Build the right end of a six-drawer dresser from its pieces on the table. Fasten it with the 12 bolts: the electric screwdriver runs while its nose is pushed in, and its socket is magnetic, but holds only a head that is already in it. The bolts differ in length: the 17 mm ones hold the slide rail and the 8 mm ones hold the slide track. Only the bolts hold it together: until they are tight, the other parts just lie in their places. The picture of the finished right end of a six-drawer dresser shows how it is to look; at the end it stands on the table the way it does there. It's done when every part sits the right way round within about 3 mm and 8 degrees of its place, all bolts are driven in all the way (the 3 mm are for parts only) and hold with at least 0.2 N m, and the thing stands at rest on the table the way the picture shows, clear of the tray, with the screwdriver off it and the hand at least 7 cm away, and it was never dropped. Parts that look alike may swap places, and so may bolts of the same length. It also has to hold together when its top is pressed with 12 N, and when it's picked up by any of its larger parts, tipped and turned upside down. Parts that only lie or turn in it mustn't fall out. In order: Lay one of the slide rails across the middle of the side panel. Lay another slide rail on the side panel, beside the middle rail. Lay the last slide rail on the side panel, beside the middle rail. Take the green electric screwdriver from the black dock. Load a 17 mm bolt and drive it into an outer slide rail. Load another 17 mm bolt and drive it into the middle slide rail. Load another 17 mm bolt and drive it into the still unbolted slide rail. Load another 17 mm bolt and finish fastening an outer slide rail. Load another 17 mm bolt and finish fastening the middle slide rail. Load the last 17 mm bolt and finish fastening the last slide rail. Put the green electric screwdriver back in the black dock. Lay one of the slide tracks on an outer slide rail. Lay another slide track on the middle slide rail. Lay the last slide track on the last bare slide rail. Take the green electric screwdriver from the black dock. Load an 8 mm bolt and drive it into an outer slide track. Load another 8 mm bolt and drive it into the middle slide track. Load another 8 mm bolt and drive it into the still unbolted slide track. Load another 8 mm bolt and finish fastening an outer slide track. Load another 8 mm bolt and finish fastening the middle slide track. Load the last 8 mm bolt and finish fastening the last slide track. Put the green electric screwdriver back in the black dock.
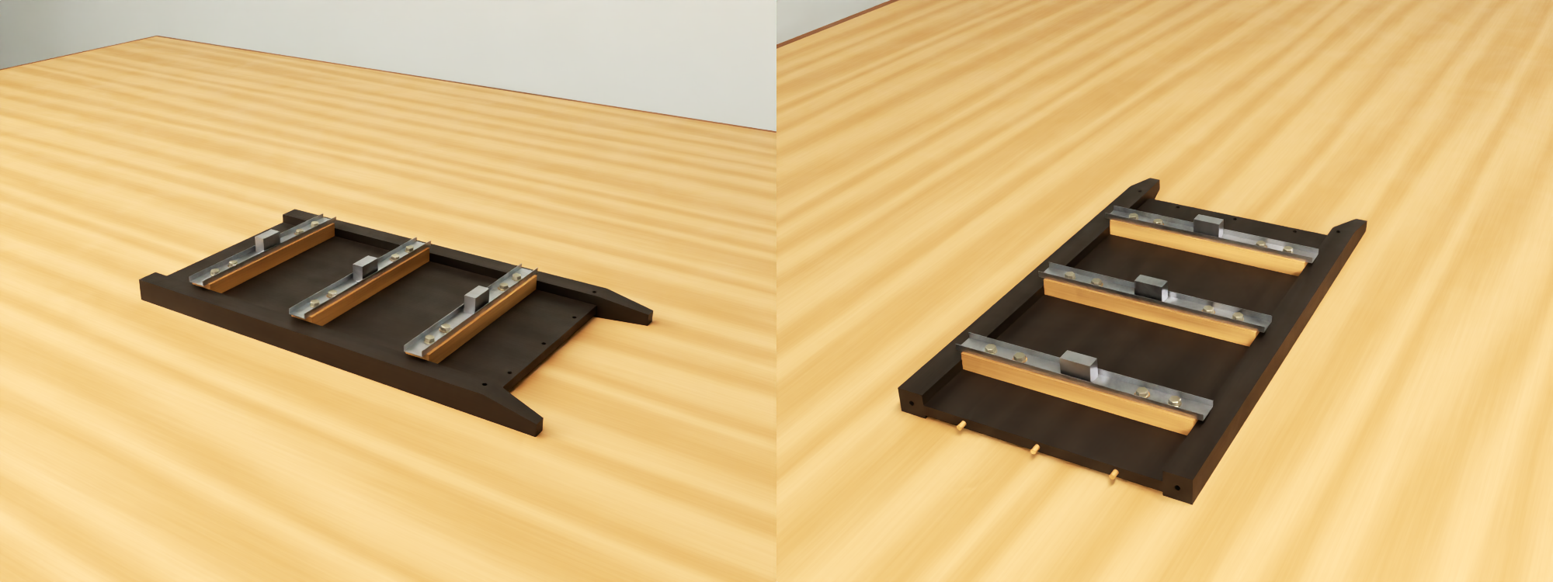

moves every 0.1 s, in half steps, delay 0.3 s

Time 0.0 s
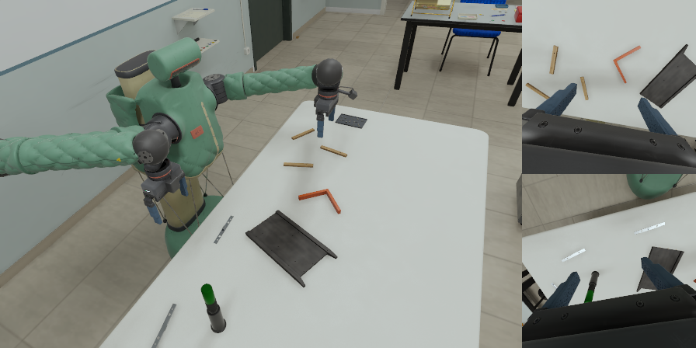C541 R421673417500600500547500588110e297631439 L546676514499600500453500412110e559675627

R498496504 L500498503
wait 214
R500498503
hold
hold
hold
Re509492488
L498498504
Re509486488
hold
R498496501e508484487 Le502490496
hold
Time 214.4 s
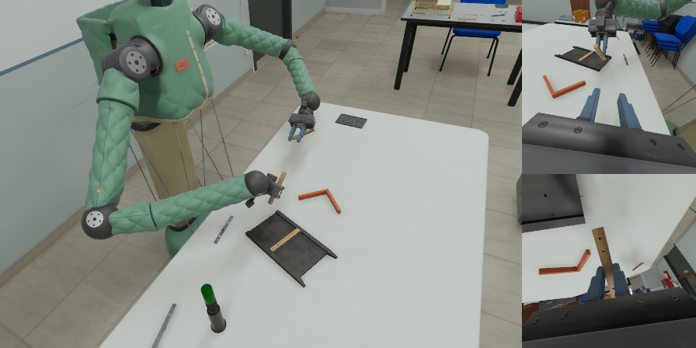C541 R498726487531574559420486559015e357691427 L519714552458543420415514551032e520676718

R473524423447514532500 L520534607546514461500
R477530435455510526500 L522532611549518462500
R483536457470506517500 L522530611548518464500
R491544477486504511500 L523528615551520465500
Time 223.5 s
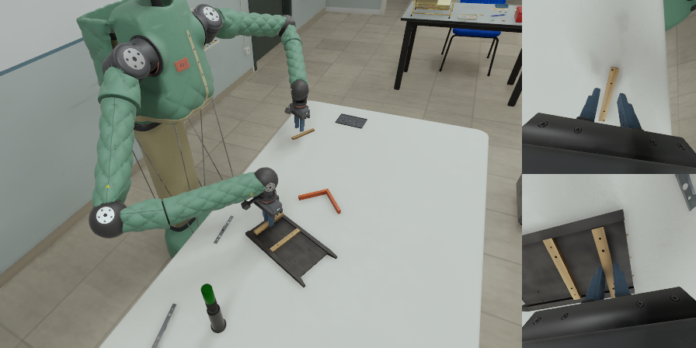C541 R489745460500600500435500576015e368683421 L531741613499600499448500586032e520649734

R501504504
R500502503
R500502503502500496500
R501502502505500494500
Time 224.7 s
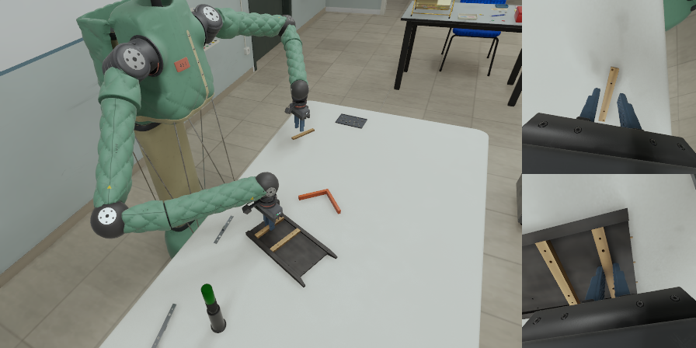C541 R489750460501600500435501576015e368684422 L531741613499600499448500586032e520649734

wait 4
Re502520513
hold
L497496500502500499500
hold
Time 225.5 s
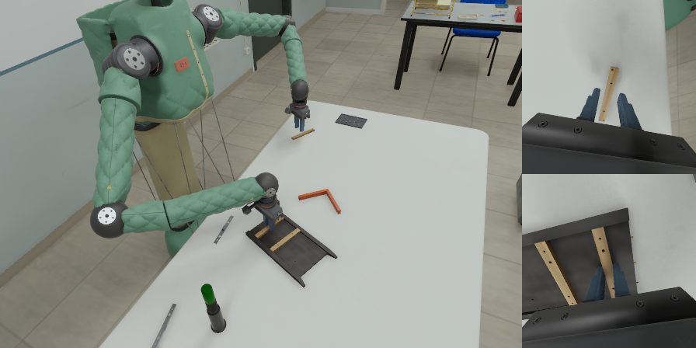C541 R489750460501600500435501576015e368684422 L531741613499600499448500586032e520649734

hold
L500498500
hold
hold
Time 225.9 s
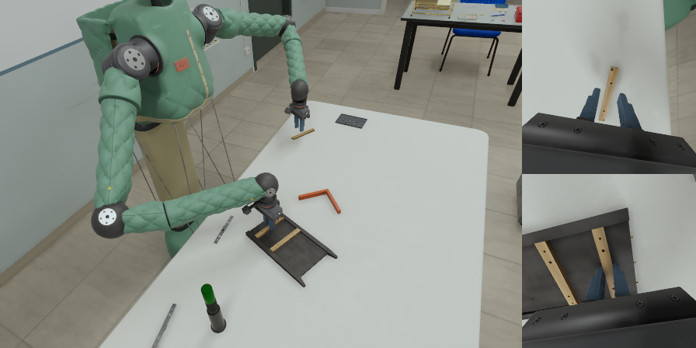C541 R489750460501600500435501576015e368686423 L531741613499600500448500586032e520649734

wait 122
L497500500
L494508499
L492520499
L489530498
L489536498499498498500
L493532500
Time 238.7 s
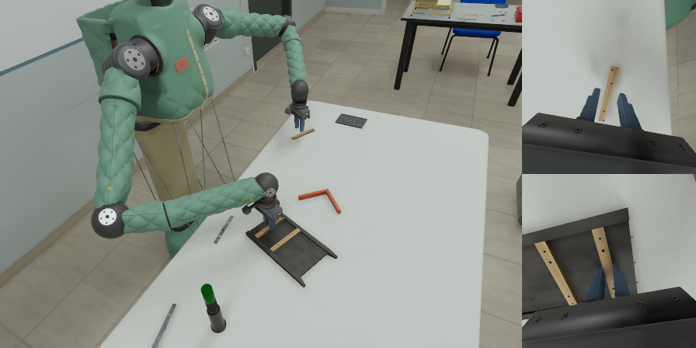C541 R489750460501600500435501576015e368686423 L531742613500600500448500586032e520650734

L497524500
L497516500
L497512500
hold
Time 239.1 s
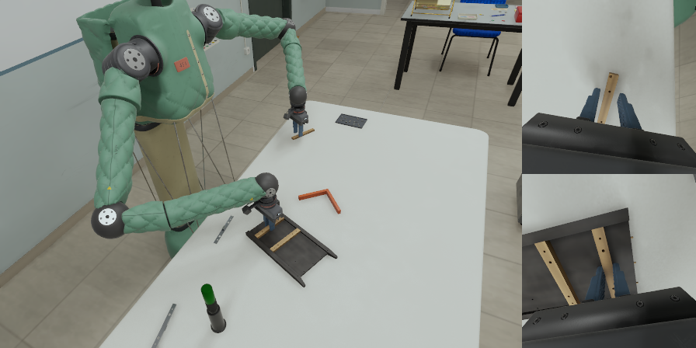C541 R489750460501600500435501576015e368686423 L529749613500600500448500585032e520653733

hold
hold
hold
Le493520498
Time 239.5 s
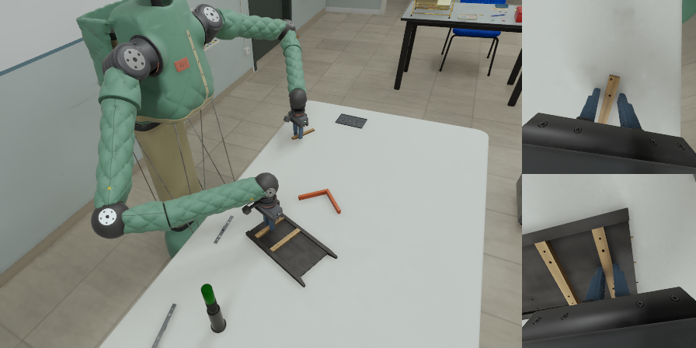C541 R489750460501600500435501576015e368686423 L529752613500600499448501585032e520654732

hold
hold
hold
hold
hold
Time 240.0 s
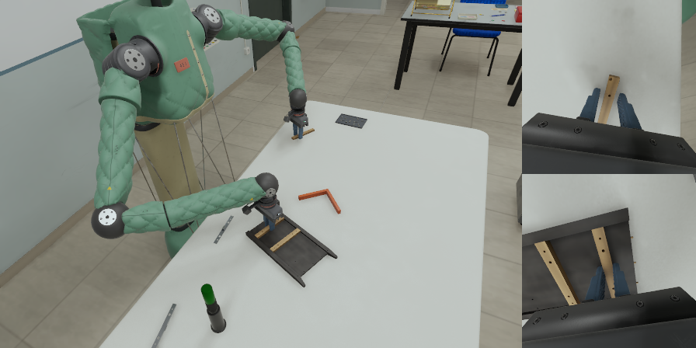C541 R489750460501600500435501576015e368687423 L529752613500600500448500585032e518656732

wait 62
R498500501500500500514 L497498500500500500468
hold
hold
hold
R497496500 L498496501
R497484500 L498486501
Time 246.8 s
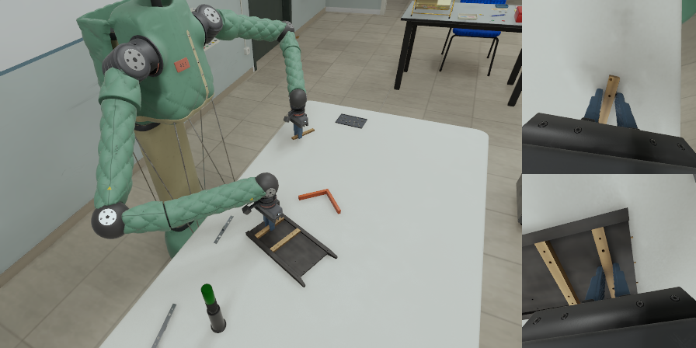C541 R489750460501600500435501576022e368687423 L529752613500600499448500585016e518656732

R498470501 L498472501
R501452502502500499500 L499456498
R501440502503498498507 L498442497
R505432514507488490500 L498438491500496503500
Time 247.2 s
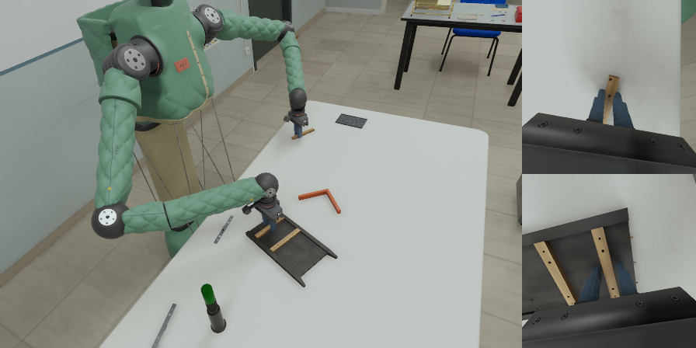C541 R489750460501600500435501576029e368686423 L529751613500600499448500585015e518656733

R510436530513476480500 L496442481495492506500
R516438545521462467500 L495446459489480516500
R520444555523452458500 L492450436483466527500
R521444559523448451500 L492452412479456535500
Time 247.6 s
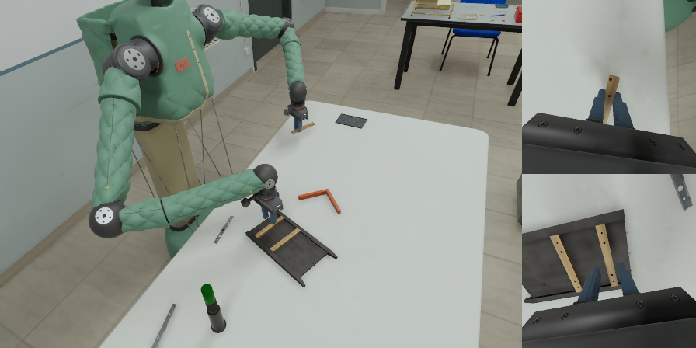C541 R490738461504600502432501574036e367683421 L529741612500600499447501585015e519652734

R522442561521448445500 L491452394480452540500
R520444560519452441500 L490452396482454543500
R517442557515454439500 L492450402484454546500
R516438558510456436500 L494446405487456550500e525534447
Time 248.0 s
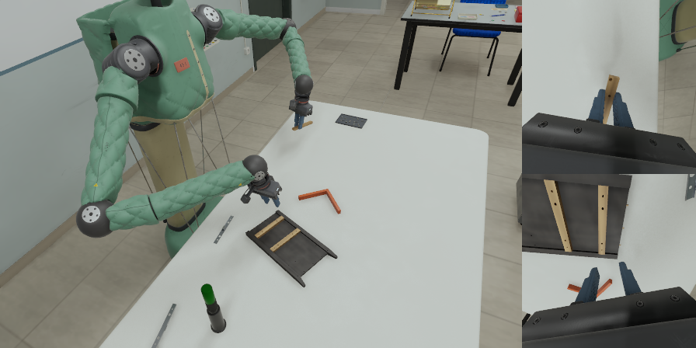C541 R494726472527594522414513550036e360679419 L528730600484598487430498571015e522653730

R517434557507462432500 L497446405490458550500
R516434558505466429500 L502446402492460553500
R515434554502470429500 L503452403496462555500
R515436551499474428500 L503452406496466555500
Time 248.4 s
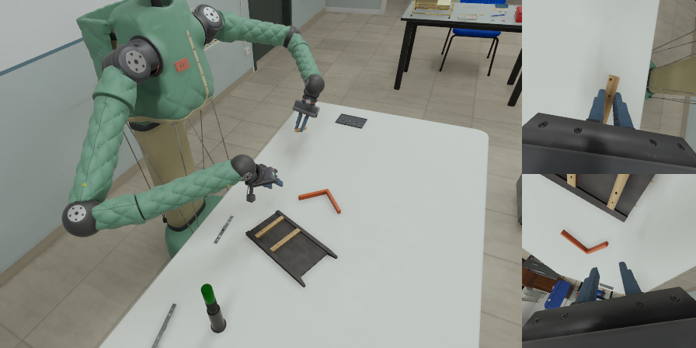C541 R498714484551574544414546523036e350678419 L527720579461586468414478546015e526661721

R516438553499478428500 L501452410499470556500
R517444550497484432500 L500452413500474554500e515544429
R520444550496490434500 L499448408501474559500
R523450548496494441500 L501446410504478562500
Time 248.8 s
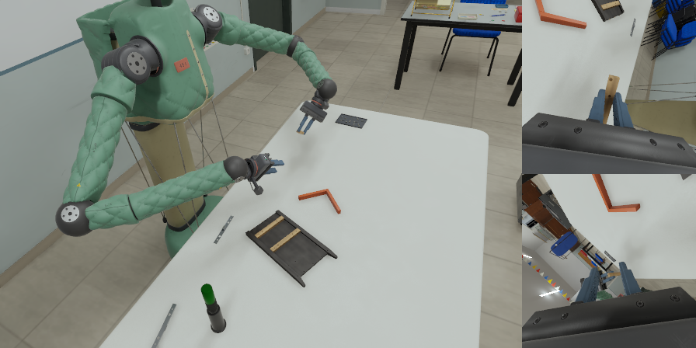C541 R502701495569542559444582507036e344681422 L527710558442565452419446523015e530670708

R526462548497496452500 L500444413505482564500
R533474548499498468500 L499442408506484565500
R538486544501500484500 L501444407509488566500e504546408
R535494537 L501454420507492557500
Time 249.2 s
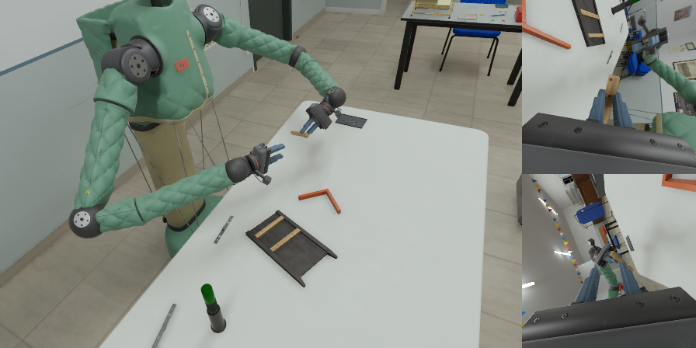C541 R506690505576511565485599501036e343697434 L528700540429539441446417510015e533679694

R527496530 L499462438505496544500
R514496519 L498474467503498528500
L496486488
hold
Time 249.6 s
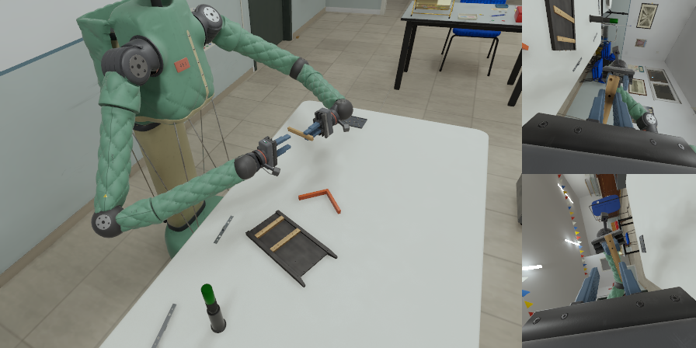C541 R513687514576500565500600501036e352710444 L529689521423509436488401501015e533688677

hold
hold
hold
hold
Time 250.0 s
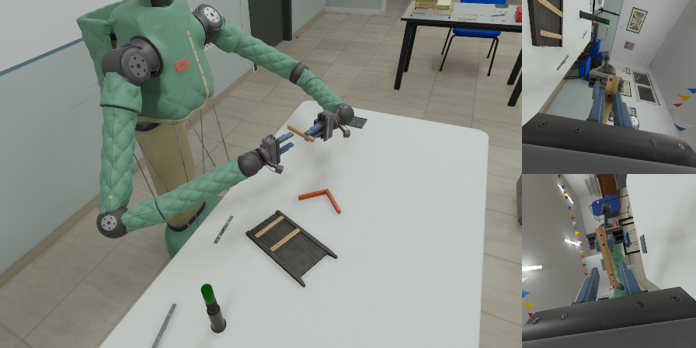C541 R515686516576500565500600501036e354710444 L528686516423500436500400500015e533691672

hold
hold
hold
hold
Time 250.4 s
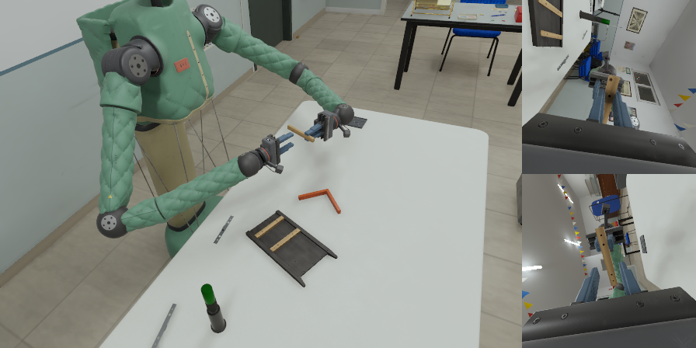C541 R515687516576500565500600501036e354710444 L529686516423500436500400500015e533691672

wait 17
R501496504
R507496510
R516496518499500498500
R526496528499502498500
R532494533
R527494527
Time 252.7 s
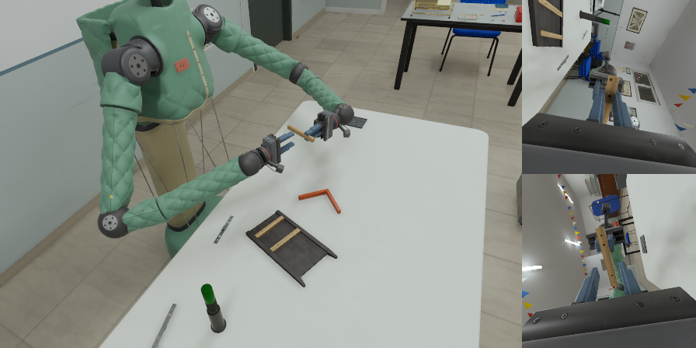C541 R516686517576500565500600501036e355711444 L528686516423500436500400500015e533691672

R521496522
R512498513
R507496510
R504496505
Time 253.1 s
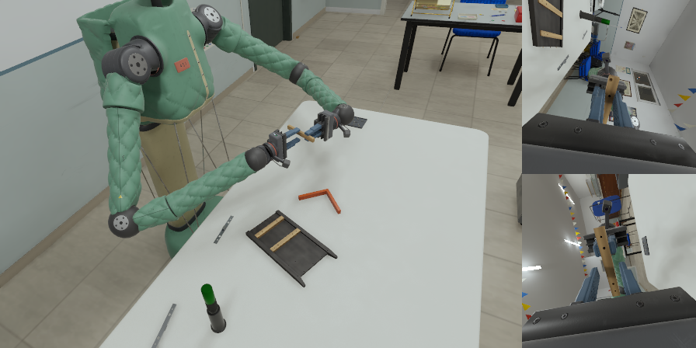C541 R523686522576499564501600500036e363713445 L529686516423500436500400500015e533691672

R500496503500500500464
hold
hold
hold
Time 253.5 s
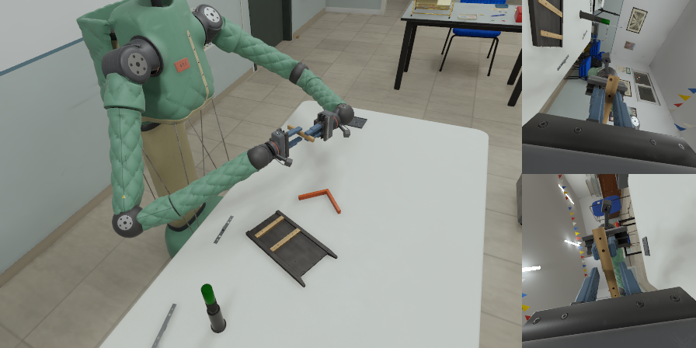C541 R524686524576499564500600500036e366713446 L528686516423500436500400500015e533691672

hold
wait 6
Re505530536
hold
R500498503
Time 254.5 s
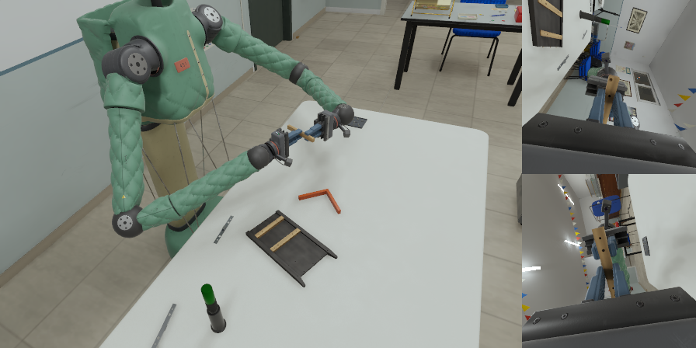C541 R524686524576499565500600500015e366713446 L529686516423500436500400500015e533691672

hold
hold
hold
hold
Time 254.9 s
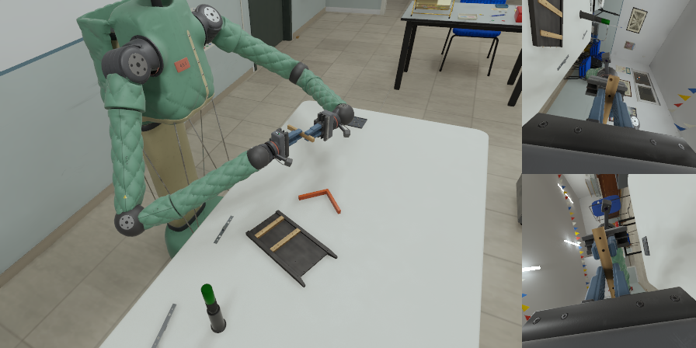C541 R524686524576500565500600500015e365717450 L529686517423500436500400500015e533691672

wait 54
L498496501500500500521
hold
hold
hold
hold
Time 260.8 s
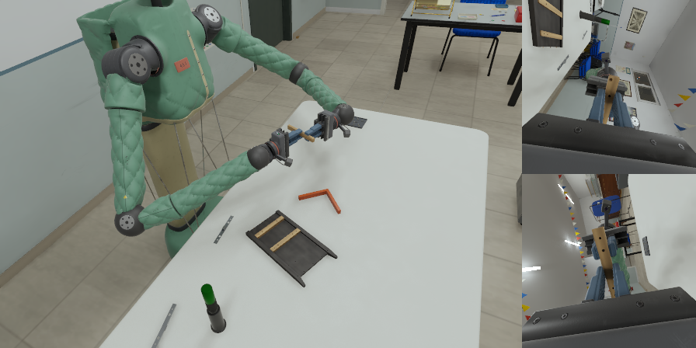C541 R524686524576499565500600500015e365717450 L529686516423500436500400500015e533691672

L506498508
L519498519
R498504487500502510500 L538498534e504490512
R495516466501502524500 L552496546500500500492
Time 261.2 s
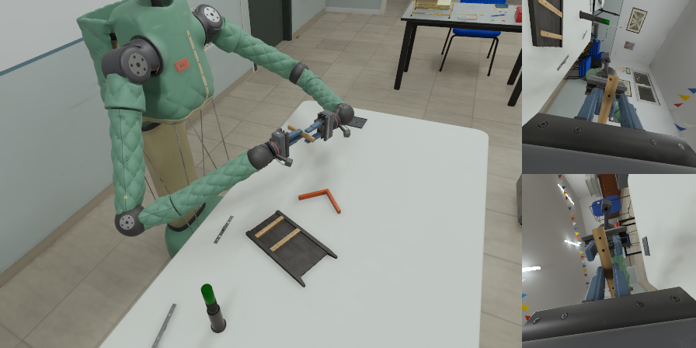C541 R524686524576499565500600500015e366717450 L529686517423500436500400500036e533691672

R495532439503502540500 L556502558508500501500
R495546416504506556500 L552516571521498502500e511462542
R496550404505510564500 L547524580536498501500
R494550398504514566500 L547532587548496502500
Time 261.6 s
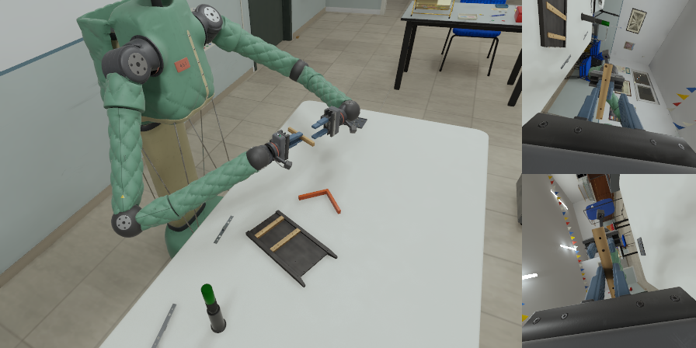C541 R524689519577508564489599501015e365714447 L538686524423500436500400499029e533688676

R491550397503518568500 L545536591557492500500e521424559
R490546398502522566500 L546540593560490500500
R492544402499524563500 L543536592557486500500
R492546394498528561500 L546536596557484500500e510432550
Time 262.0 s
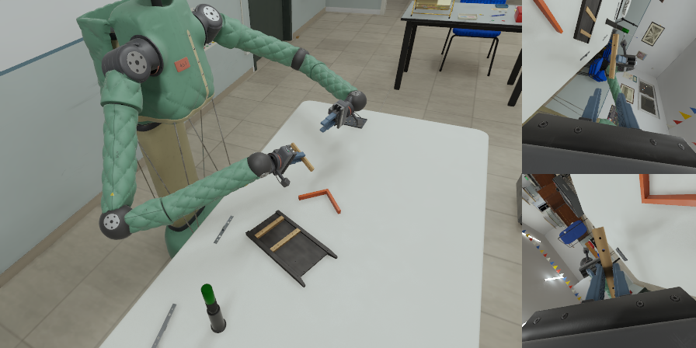C541 R524700499571539559447584508015e364701434 L548692541425517436502404471028e535678689

R492546399496532558500 L546534593556482498500
R488548400493536558500 L548538592556478498500
R489550398492538556500 L549538590555476497500
R492550394488540554500 L549538590554474495500
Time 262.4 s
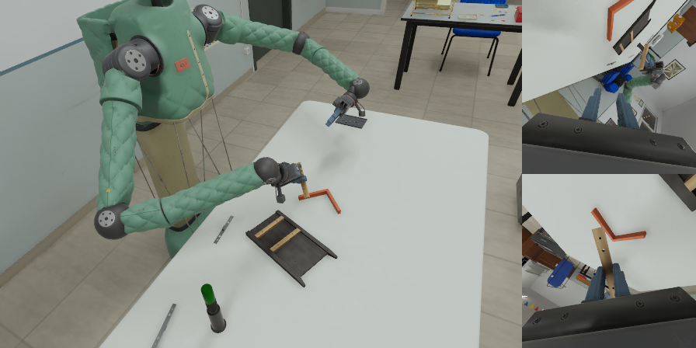C541 R522710477556568547418553521015e367690425 L558701560431543441508424436028e537662703

R493548393486542552500 L549538590552470494500e499454526
R494542398484542549500 L548538592550468493500
R491540397480544547500 L550538598548466492500
R489538404476544542500 L550538598546464491500
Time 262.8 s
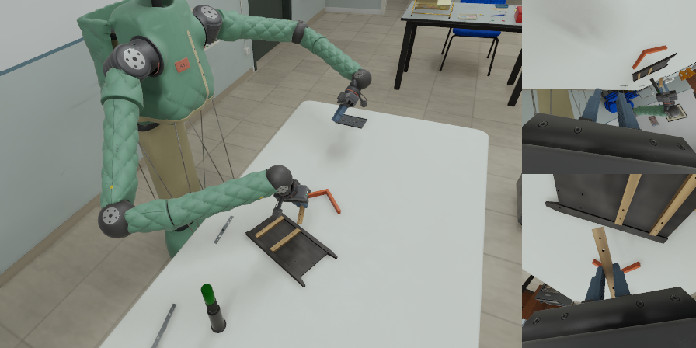C541 R520721455535589529412521542015e375684421 L568709579442565451521453414028e536651712

R491540417476538535500 L551534599545462487500
R494542435482530526500 L549532596542462486500e493474520
R496548458487520517500 L549534596541460485500
R496552481 L551534596539456481500
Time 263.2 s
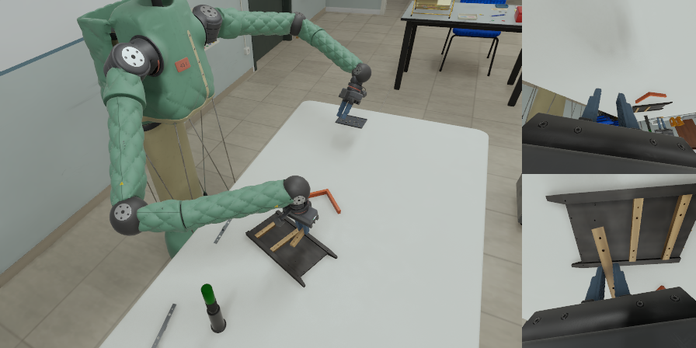C541 R519730434511599508426502567015e385680420 L579718599457583463542482411028e533643720

R495546494497502502500 L551534596536456481500
R495534496 L554528597535456479500
R497518500 L552528594531456477500e494492509
L551532589528456477481
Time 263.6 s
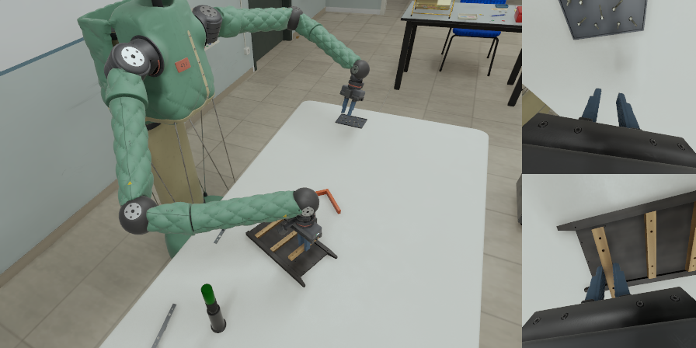C541 R518740426500600500435500576015e391681421 L590726619476595479566500425028e530637727

L541536572520466480500
L526540553514476485500
L513538528508486491500
L502532509
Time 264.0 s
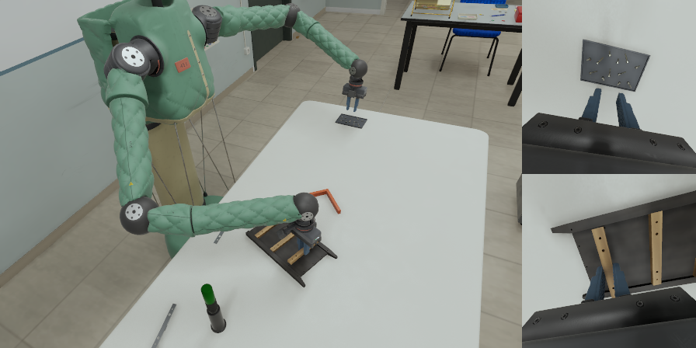C541 R518744426500600500435500576015e391683422 L601733638494600495587502450028e526634732

L496518498
L496506498
R497498500
hold
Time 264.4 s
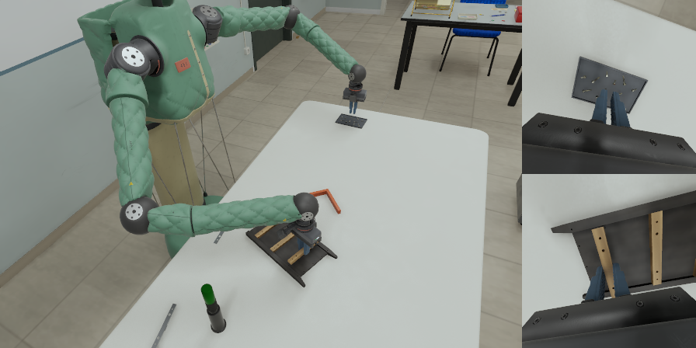C541 R518744426500600500435500576015e391683422 L604741644499600500591500458009e526637732

hold
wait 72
R498504501504500495500
R496512505509502488500
R495516504509502488500
